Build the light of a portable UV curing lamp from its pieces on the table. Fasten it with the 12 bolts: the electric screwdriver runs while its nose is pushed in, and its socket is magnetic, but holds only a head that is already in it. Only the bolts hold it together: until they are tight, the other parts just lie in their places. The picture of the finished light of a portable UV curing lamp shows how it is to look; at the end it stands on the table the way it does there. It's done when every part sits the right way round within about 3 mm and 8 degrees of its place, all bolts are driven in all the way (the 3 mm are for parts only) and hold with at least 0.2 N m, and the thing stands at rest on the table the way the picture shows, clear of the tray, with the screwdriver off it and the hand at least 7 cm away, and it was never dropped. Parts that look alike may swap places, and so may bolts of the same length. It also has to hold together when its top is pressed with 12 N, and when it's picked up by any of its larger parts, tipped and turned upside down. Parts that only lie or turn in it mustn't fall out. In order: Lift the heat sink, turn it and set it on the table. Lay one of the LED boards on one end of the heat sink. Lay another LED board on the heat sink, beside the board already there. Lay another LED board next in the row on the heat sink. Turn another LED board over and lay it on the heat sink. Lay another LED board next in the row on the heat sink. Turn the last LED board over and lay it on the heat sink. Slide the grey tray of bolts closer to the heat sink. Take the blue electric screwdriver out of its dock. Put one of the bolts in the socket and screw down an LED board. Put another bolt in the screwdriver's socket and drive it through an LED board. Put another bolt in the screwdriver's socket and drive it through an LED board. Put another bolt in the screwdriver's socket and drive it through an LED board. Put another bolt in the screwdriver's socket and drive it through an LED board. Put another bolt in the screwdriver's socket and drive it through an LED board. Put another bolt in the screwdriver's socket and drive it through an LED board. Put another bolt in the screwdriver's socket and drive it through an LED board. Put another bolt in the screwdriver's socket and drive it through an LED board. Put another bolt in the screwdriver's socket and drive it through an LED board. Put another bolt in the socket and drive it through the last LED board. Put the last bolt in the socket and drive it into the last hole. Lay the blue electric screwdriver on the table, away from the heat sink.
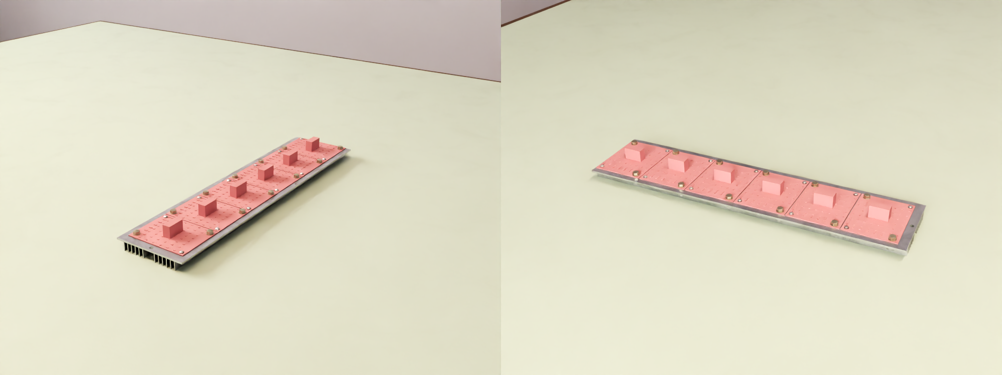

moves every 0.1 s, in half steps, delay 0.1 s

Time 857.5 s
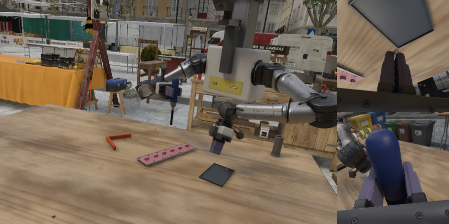C517 R513555506549498413413499451031e470579622 L554608473471591469514472405003e638548450

L460496547457600491500
L460496547453598491500
L458494546451596490500e445478501
L458494546446592490500
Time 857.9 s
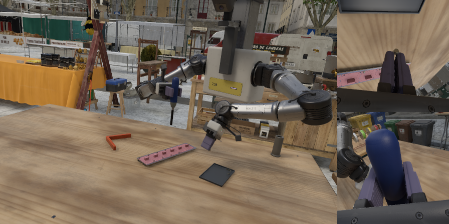C517 R513555506549498413413499451031e469580622 L546607483454584470449448432003e629546449

L458490546441590492500
L462492548437588492500e428466508
L462490548435586491500
L460492547430582491500
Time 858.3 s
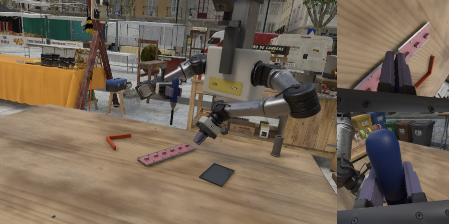C517 R513555506549498413413499451031e470579622 L538606493440575471421438502003e616540450

L459494544428578492500e418472523
Re497496501 L458494546422576493500e432496523
L460494547422572493500e440506525
L455494542432558496500e447514524
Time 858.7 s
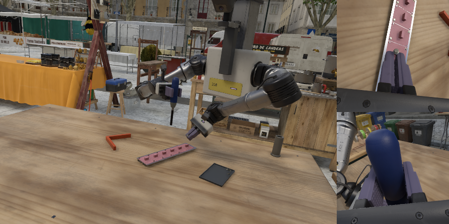C517 R513556506549499413413499451031e469580622 L530605502429565473440464572003e600535454

L450502535445544496500e443508527
L446504526468524497500
L443500518
L452502511
